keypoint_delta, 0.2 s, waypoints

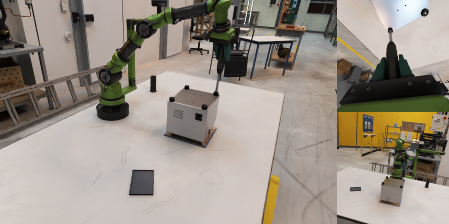R 246 207 976, 24 93 26, -73 0 68, 33. Camera 563, 2 45 90, 100 -5 0

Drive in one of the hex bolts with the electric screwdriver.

R501502500475500521523500477
